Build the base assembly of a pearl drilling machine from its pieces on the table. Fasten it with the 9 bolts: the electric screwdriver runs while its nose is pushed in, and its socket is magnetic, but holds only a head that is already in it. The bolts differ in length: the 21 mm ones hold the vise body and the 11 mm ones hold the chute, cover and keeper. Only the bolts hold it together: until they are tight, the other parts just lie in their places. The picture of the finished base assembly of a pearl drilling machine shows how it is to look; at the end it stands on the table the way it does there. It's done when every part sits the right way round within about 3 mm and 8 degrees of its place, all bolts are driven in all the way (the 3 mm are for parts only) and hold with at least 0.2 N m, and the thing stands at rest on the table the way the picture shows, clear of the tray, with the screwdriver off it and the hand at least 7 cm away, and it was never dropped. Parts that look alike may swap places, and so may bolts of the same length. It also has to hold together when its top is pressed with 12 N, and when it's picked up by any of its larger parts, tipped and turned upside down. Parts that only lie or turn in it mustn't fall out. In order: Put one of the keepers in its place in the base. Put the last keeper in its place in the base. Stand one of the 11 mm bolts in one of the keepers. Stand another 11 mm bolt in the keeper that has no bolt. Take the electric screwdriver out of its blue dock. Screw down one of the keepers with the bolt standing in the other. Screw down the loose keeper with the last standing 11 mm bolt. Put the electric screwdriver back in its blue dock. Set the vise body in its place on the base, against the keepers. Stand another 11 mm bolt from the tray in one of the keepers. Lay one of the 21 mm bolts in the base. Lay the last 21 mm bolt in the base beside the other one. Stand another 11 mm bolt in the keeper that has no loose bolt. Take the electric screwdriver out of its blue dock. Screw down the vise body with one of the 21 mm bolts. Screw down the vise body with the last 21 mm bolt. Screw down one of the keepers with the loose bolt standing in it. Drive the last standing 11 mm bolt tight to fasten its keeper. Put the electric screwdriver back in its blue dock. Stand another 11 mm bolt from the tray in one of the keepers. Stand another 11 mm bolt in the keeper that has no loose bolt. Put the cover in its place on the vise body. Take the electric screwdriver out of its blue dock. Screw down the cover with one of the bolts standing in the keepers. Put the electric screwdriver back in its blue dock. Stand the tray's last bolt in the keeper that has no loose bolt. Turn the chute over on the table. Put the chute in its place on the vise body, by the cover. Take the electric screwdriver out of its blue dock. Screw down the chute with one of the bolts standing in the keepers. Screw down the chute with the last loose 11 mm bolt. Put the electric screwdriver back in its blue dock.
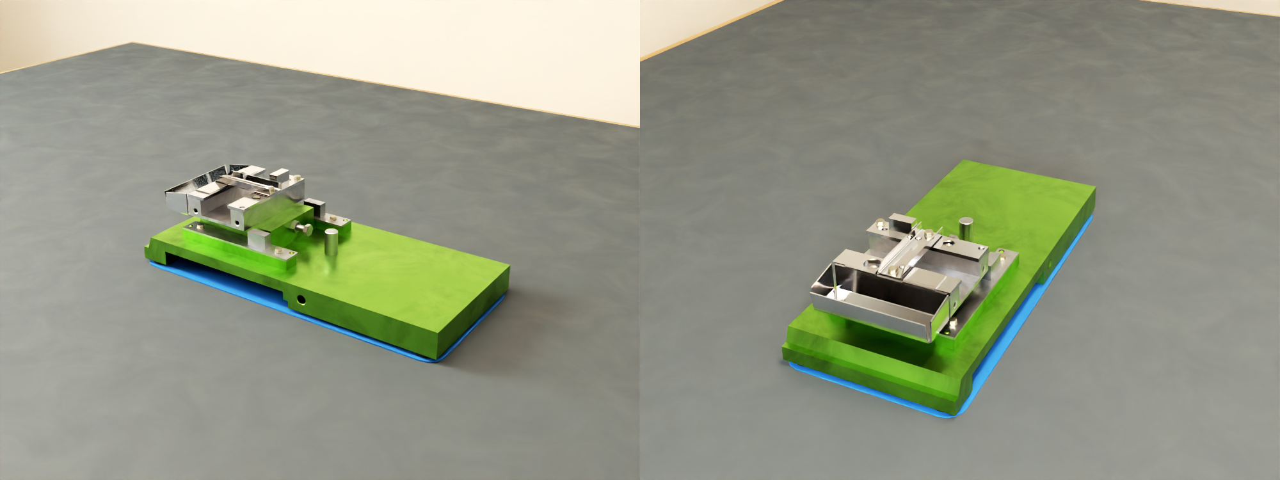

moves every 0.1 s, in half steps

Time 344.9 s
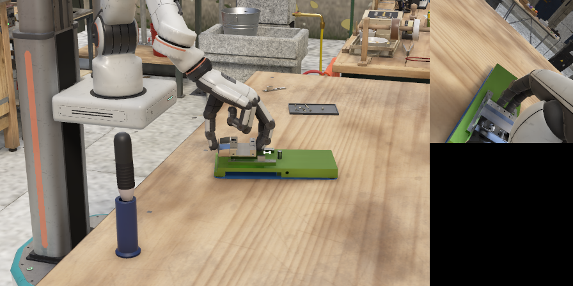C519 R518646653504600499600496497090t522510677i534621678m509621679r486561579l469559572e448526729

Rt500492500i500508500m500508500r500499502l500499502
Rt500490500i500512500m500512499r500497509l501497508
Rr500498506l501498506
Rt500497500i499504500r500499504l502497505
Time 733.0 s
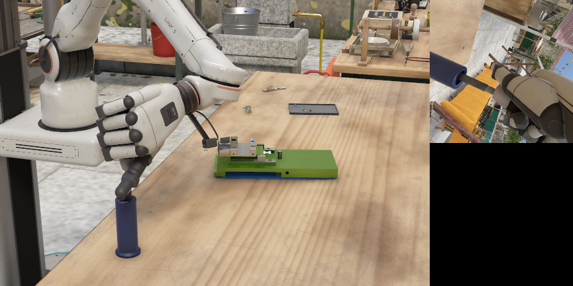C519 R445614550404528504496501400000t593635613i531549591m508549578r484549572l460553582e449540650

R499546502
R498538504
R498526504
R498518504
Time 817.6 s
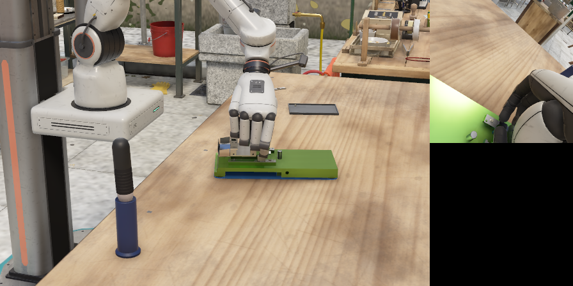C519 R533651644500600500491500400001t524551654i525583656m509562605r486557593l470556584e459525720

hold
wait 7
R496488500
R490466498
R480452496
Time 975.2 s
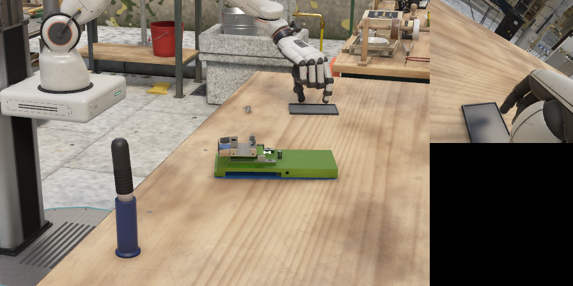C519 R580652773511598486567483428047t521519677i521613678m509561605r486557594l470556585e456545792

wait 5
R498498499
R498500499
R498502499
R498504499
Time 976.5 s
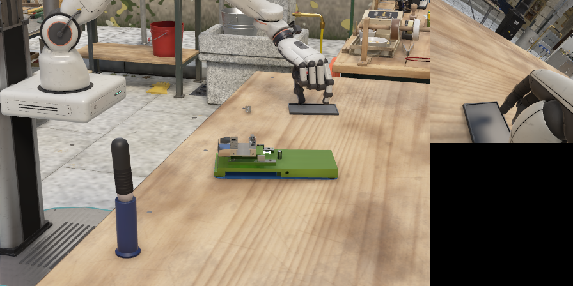C519 R580654773511598487567483428047t521519676i521613678m509561605r486557594l470556585e456546792

hold
hold
Rt500501500
hold
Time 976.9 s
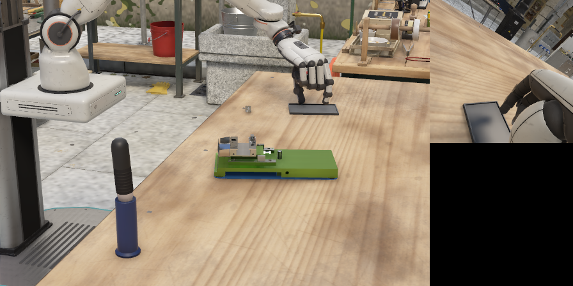C519 R580654773511598487567483428046t521520676i521613678m509561605r486557594l470556585e456546792

hold
hold
hold
hold
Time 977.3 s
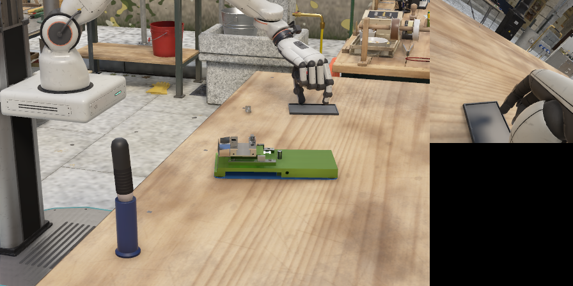C519 R580654773511598487567483428046t521520676i521613678m509561605r486557594l470556585e456546792

R499498497
R500498494
R503498493t501499500
R503498493
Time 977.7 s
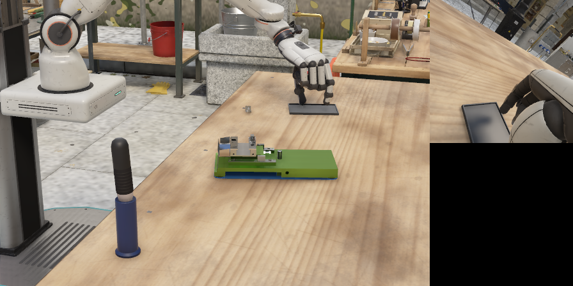C519 R581654772511598487567483428046t521520676i521613678m509561605r486557594l470556585e456546792

R505498493
R505498493
R503500493
R503500493
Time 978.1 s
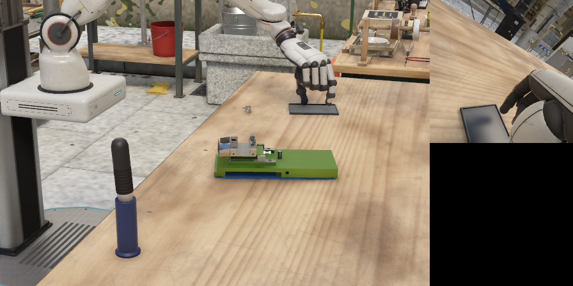C519 R582654771511598487567483428047t522519676i521613678m509561605r486557594l470556585e457547792

R504498491t499500500
R504498491t499500501
R503498493
hold
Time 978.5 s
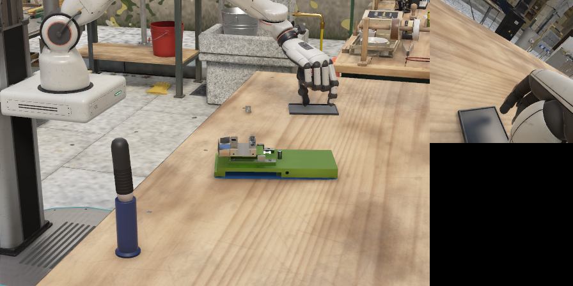C519 R583654770511599487567483428047t521519677i521613678m509561605r486557594l470556585e458548791

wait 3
Rt500500499
hold
Rt501500499
hold
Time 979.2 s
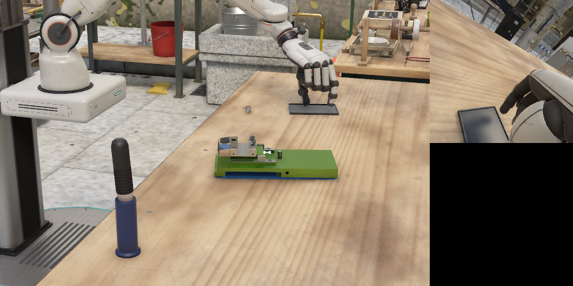C519 R583654770511598487567483428046t521520676i521613678m509561605r486557594l470556585e458548791

hold
hold
hold
hold
hold
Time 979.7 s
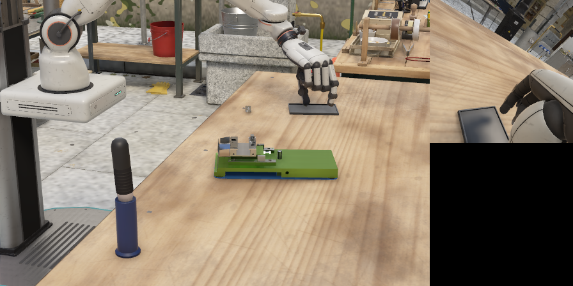C519 R583654770511598486567483428046t522520676i521613678m509561605r486557594l470556585e458548791

Rt500499501
hold
hold
hold
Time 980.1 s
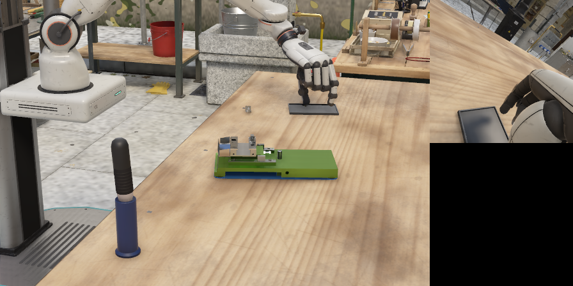C519 R583654770511598487567483428047t522520677i521613678m509561605r486557594l470556585e458548791

hold
hold
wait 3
Rt499500499
R498496499499494497500t500503496i500494490
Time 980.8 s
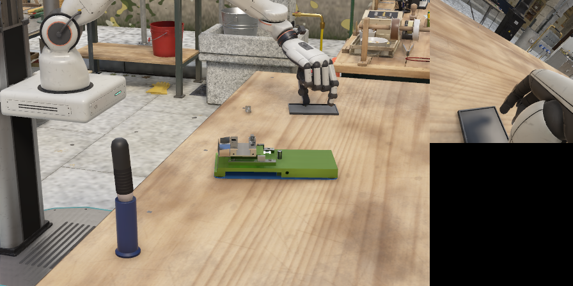C519 R583654770511598487568483428046t521520676i521613677m509561605r486557594l470556585e458548791

R496488500496480494500t501508488i502489480
R496482500495468491500t502511479i502490481
R493486501495458491500t501505486i502491489
R492492503499448493500t500502491i501490497
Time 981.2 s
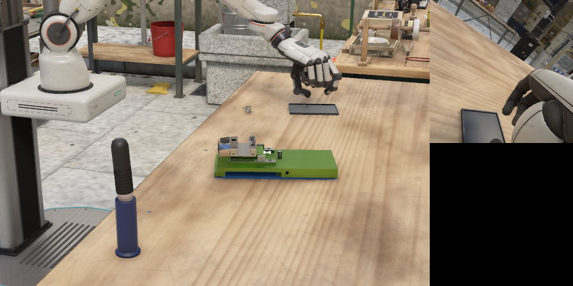C519 R583651770520597487583476450028t523531658i524598656m509561605r486557594l470556585e453542788

R493494501502442494500t500506497i501489500
R491496501505446498500t501512497i501489500
R489498500508458501500i500495500
R496494498508470501500i501495500
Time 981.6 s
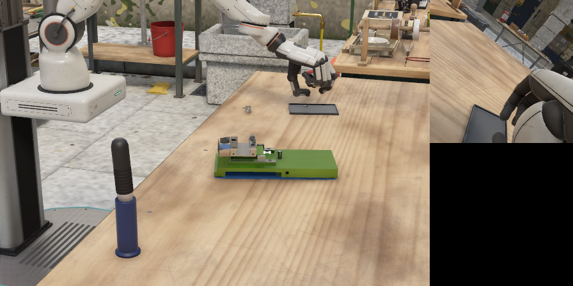C519 R582651771523597497595477481011t524542654i525587657m509561605r486557594l470556585e449538781

R499494497506472502500t501507500
R500496500505468504500t500508500i500497500
R499496502502460510500t500500499i500496498l501500499
R497496503500454515500t501507496i502488495m500500496r500501497l501500497
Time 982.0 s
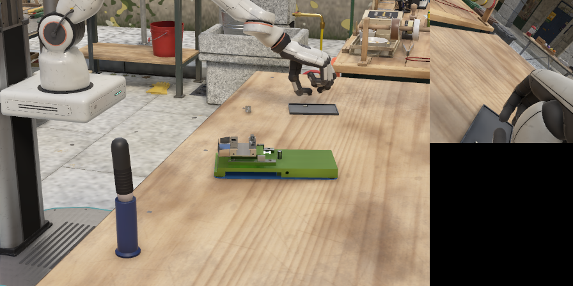C519 R581651772517598504598482507004t524547654i526582656m509561605r486557593l470556584e450539776

R497496501497454518500t502514492i504482490m500499495r500500496l501500496
R497498501494454519500t502518492i503484491m500500495r500500496l501501496
R497504501492462518500t499497503i497510505m499500503r500500503l500500503
R499506502491472516500m500500503r500500503l500500503
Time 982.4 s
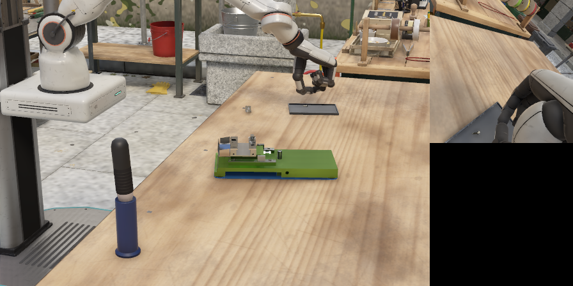C519 R580652773504600502594496535000t525555650i527573651m509561601r486557590l470556581e455546772

R501504503494484508500t499495504i498510505m500500503r500500503
Rm500501502r500500501l500500501
hold
hold
Rl501500500
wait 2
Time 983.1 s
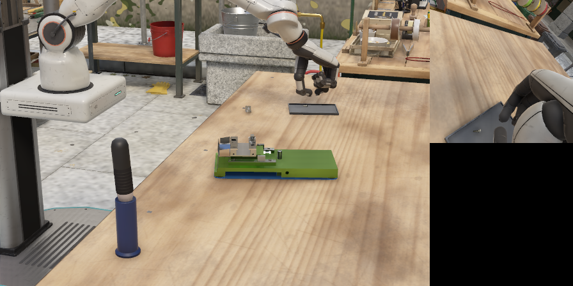C519 R580652773500600500591500542001t524550654i525583657m509562605r486557594l470556584e458549772

hold
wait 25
R488506508500498500500
R477516519500494500500
R475524522500490500500
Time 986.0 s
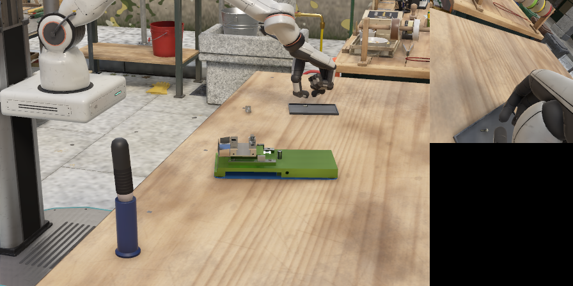C519 R577655776500600499590500544001t524550654i525583657m509562605r486557594l470556584e457548772

R480526517500486500500
R485526511500490500500
R491522505500496500500
R495514502
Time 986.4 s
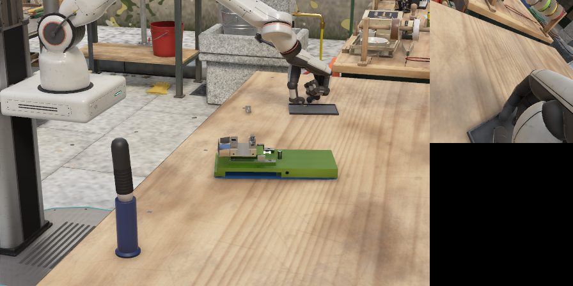C519 R575661778500600499587501550001t524550654i525583657m509562605r486557594l470556584e458549773

hold
R498498499
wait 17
R494500498
R493504495
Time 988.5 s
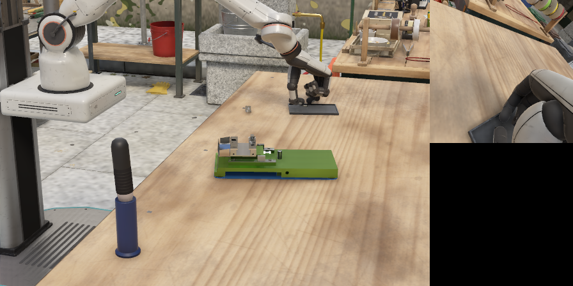C519 R575661778500600499587501550001t524550654i525583657m509562605r486557594l470556584e458549773

R495506496
R496506498
R496504500
R497502501
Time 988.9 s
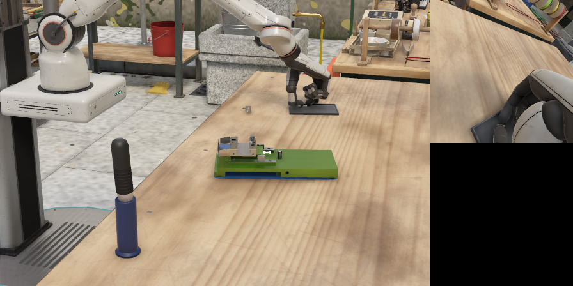C519 R574663778500600499587500550001t524550654i526583656m509562605r486557594l470556584e458549772

R498504499
R498498499
hold
Ri500501501
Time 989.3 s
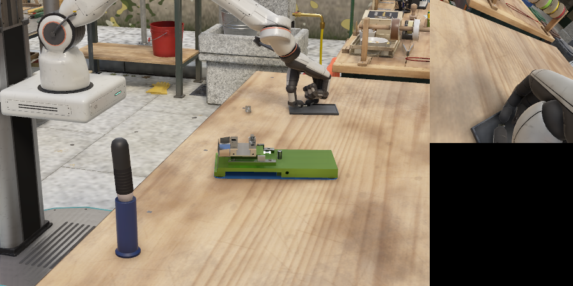C519 R574663778500600499587500550001t524550654i525583657m509562605r486557594l470556584e458549772

hold
hold
hold
hold
Ri499500501
hold
hold
hold
hold
hold
hold
Ri499501500
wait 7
Rt500502500i500499500
Rt500505500i500496500
hold
Rt500504500i500495500
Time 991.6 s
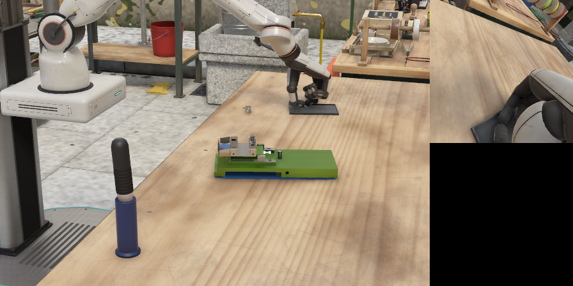C519 R574663778500600499587500550000t524555654i526580656m509562605r486557594l470556584e458549772

Rt500503500i500495500
Rt500503500
Rt500503500i500496500
Rt500501499i500499499
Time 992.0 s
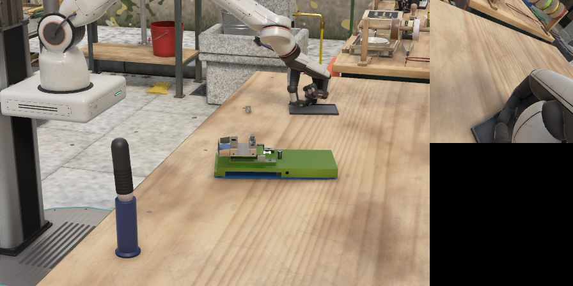C519 R574663778500600499587500550000t524557655i526576657m509562605r486557594l470556584e458549772

Rt501503498i501496498m500500497r500500497l500500498
Rt501505497i501494497m500500495r500500496l501500496
Rr500500496
Rm500500495r500500496l501501496
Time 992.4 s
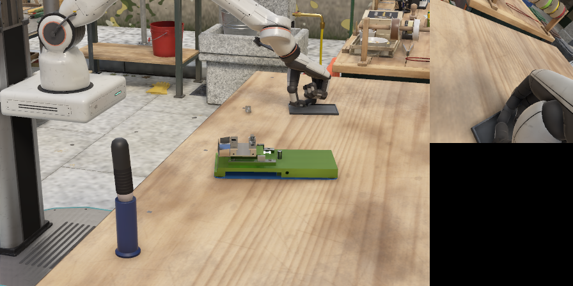C519 R574663778500600499587501550000t524558654i527574656m509562600r486557589l470556581e458549772

Rt501505498m500500496r500500496l501501496
Rm500500496r500501496
Rm500500496r500501496l500501497
Rm500500496r500501496l500501497
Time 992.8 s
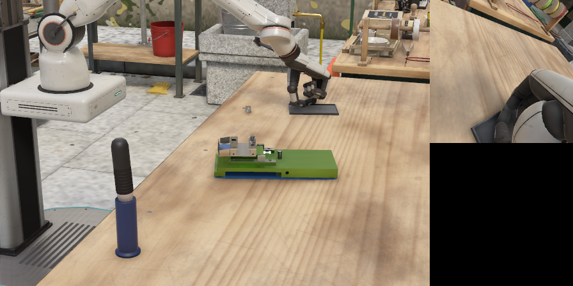C519 R574663778500600499587501550000t524558654i527574656m509562594r486558584l470558576e458549772

Rm500500496r500501496l500501497
R497488501m500501496l500501497
R496476500r499502498
R496472500m500502498r499502498l500501499
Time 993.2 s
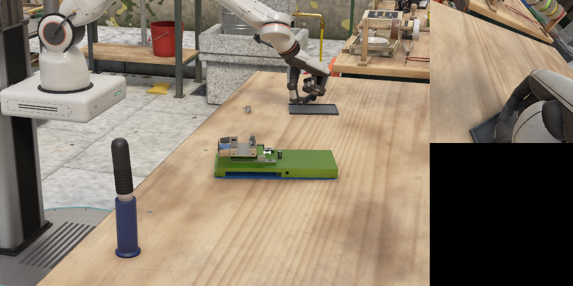C519 R574660778500600499587500550000t524558654i527574656m510563590r486559581l469559573e457548773

R496476498l500501499
R498484499r500502499
R498490499
hold
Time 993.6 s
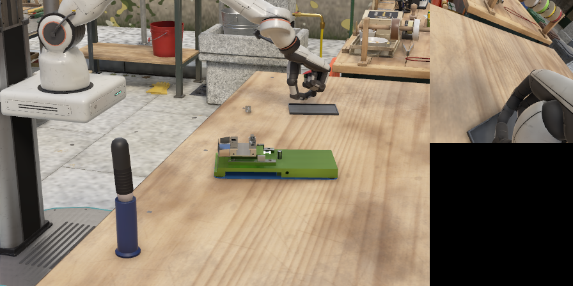C519 R574657778500600499587500550000t524558654i527574656m510564589r486561580l469560572e456547773

hold
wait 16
R498490495
R500466480500504496500
R499446461500510489500
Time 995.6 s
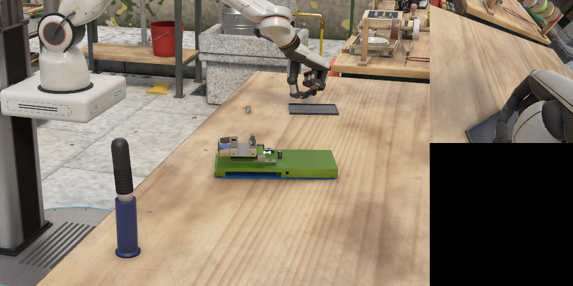C519 R574654776501600499587500548000t524558654i527574656m510564589r486561580l469560572e455545772

R495442439504520486500
R496450422504528486500
R496460416504532486500
R495472420504532486500
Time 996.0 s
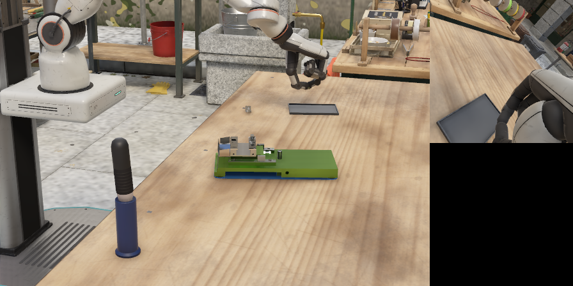C519 R574643761512599500595489531000t524558654i527574656m510564589r486561580l469560572e447538769

R492480421502534486500
R490484422501536487500
R484488424498536488500
R483488428498534490500
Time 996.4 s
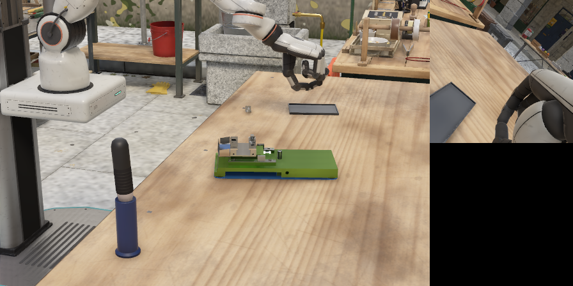C519 R573640743521598498598479505000t524558654i527574656m510564589r486561580l469560572e441534767

R483488428497536492500
R485488427496536494500
R483490426493536495500
R482490425493536495500
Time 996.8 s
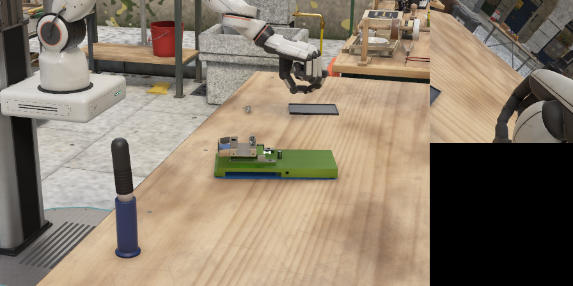C519 R570637726525596490594473479000t524558654i527574656m510564589r486561580l469560572e437531766

R480492429495536496500
R479494432496538498500
R475496431496538500500
R472498427497538503500
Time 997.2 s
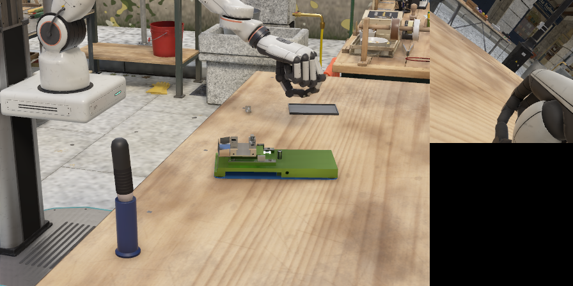C519 R565636710523596481584471454000t524558654i527574656m510564589r486561580l469560572e437531766

R473496426497538503500
R470496427498538504500
R467494428500538504500
R468490426501538503500t501505497
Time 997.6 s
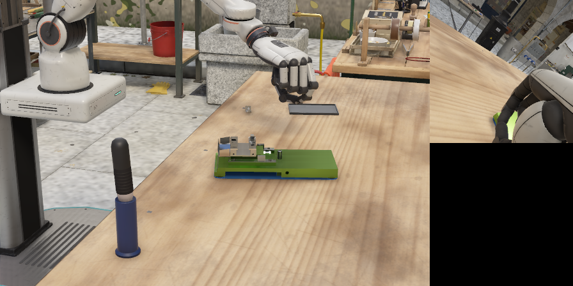C519 R558635693515596476568473432000t524558654i527574656m510564589r486561580l469560572e438532764

R468494426503536503500
R466496425505536504500
R466496427505536504500
R464494431507536503500
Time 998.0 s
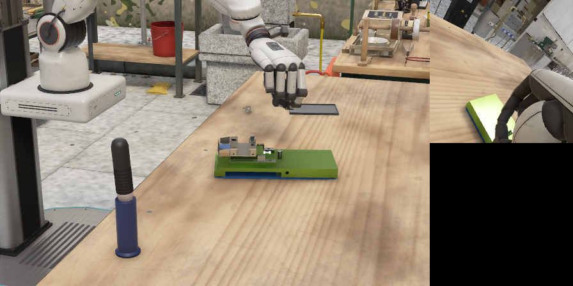C519 R550635677506597478548478415000t525558654i527574656m510564589r486561580l469560572e440536759

R461494432510536502500
R457496432510536502500
R455498431512534503500
R453498430513534501500
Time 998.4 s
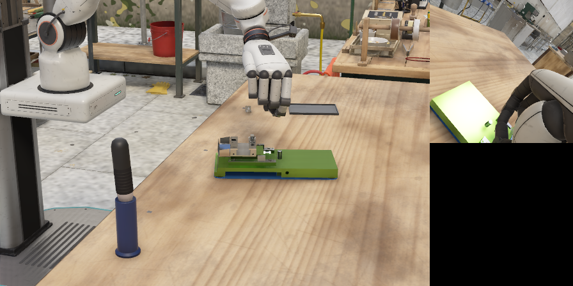C519 R540634662500599486523487404000t525558654i527574656m510564589r486561580l469560572e443541753

R450500427513534499500i501496498
R447500425516532498500
R446504432513528499500
R449506442509522499500t500505497
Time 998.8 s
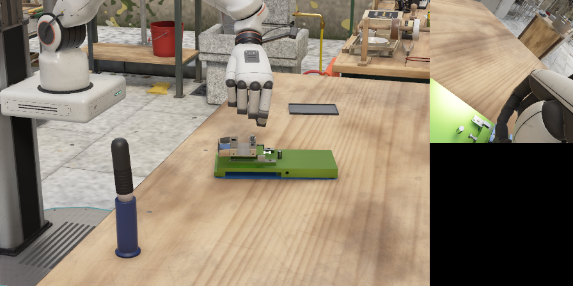C519 R529635647500600498499498400000t525558654i527574656m510564589r486561580l469560572e443547743

R458510456504514500500
R471510471500508500500
R486506487
hold
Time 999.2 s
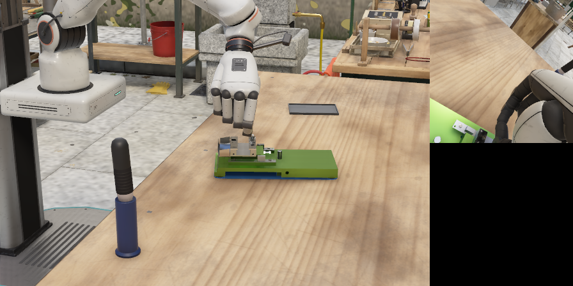C519 R522638640500600501492501400000t525558654i527574656m510564589r486561580l469560572e442549739

R499496502
hold
hold
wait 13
R507500503
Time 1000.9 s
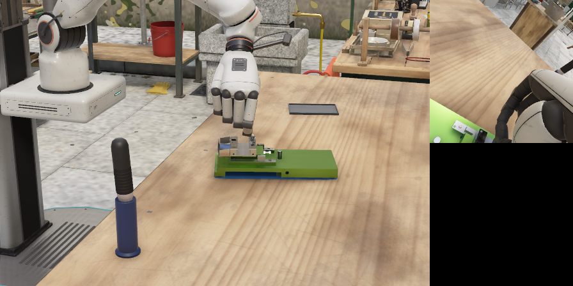C519 R522637640500600500492500400000t525558654i527574656m510564589r486561580l469560572e442549740

R527504509
R540514513
R540526513
R531534509
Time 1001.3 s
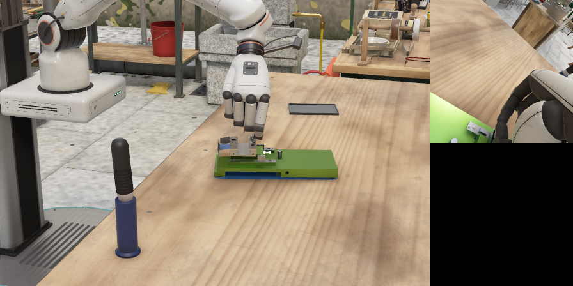C519 R530641642499600500492500400000t525558654i527574656m510564589r486561580l469560572e447555739

R520538504500502500500
R510536502
R504530502
R500518500
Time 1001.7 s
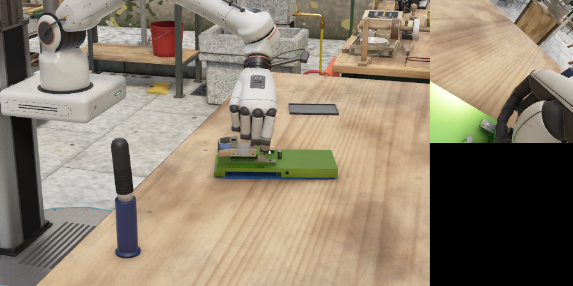C519 R533649643499600500491500400000t525558654i527574656m510564589r486561580l469560572e451561738

hold
hold
R499496502
hold
hold
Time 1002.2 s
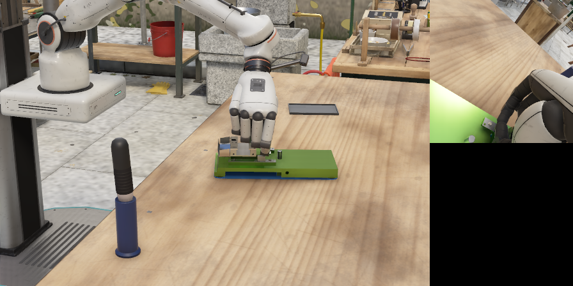C519 R533650642499600500491500400000t525558654i527574656m510564589r486561580l469560572e451561738

hold
hold
hold
hold
Rt500506497
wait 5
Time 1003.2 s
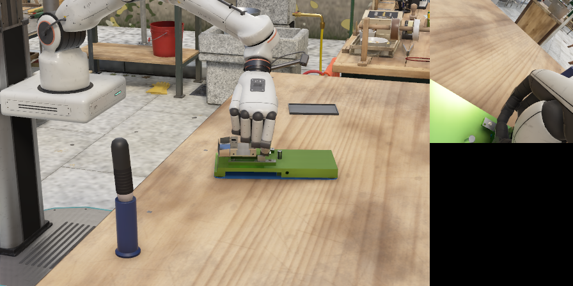C519 R533650642499600500491500400000t524559654i527574656m510564589r486561580l469560572e451561738

R498502504
R498504506
R498504506
R497502503
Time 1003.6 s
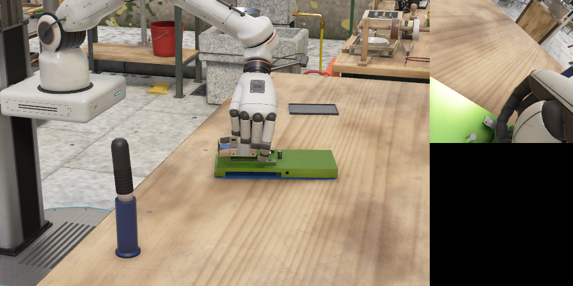C519 R533651643499600500491500400000t524559654i527574656m510564589r486561580l469560572e451561738

R497504501
R499504502
R499498502
hold
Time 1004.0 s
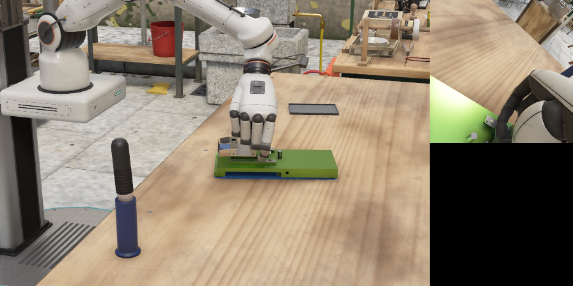C519 R533652643499600500491500400000t524559654i527574656m510564589r486561580l469560572e451561738

hold
Ri500496499
hold
hold
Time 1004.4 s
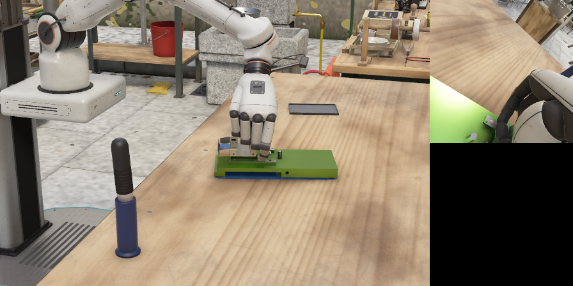C519 R533652643499600500491500400000t524559654i527574656m510564589r486561580l469560572e451561738

Rt501505497i501497499
Rm500499501l501499501
hold
hold
Ri500497498
